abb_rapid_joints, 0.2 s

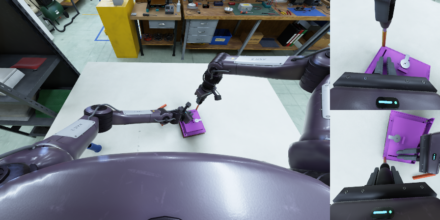R joints 97 37 -124 85 -59 8 111, 534 -232 166, 2 2 -100, -46 89 0, 34. L joints 51 9 -102 73 -4 -23 -113, 487 -183 71, 44 -62 -65, -82 -57 -1, 10. Torso joints 825. Base. Head 0 60. Camera 124 -2 758, 50 0 -87, 0 -100 0
T_ROB_R: MoveAbsJ [97.1,36.7,-123.6,85.2,-59.4,7.6,111.5], vmax, fine, tool0;
T_ROB_R: g_MoveTo 34.0;
T_ROB_L: MoveAbsJ [51.2,9.4,-101.6,73.4,-4.4,-23.3,-113.2], vmax, fine, tool0;
T_ROB_L: g_MoveTo 9.6;
Set_torso [824.7];
Set_base [0.0,0.0,0.0];
Set_head [0.0,60.0];

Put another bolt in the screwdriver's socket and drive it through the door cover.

T_ROB_R: MoveAbsJ [97.0,36.3,-123.6,84.9,-59.7,7.6,111.6], vmax, fine, tool0;
T_ROB_R: g_MoveTo 0.0;
T_ROB_L: MoveAbsJ [51.1,9.3,-101.7,73.2,-4.3,-23.2,-113.2], vmax, fine, tool0;
T_ROB_L: g_MoveTo 9.8;
Set_head [0.0,60.1];
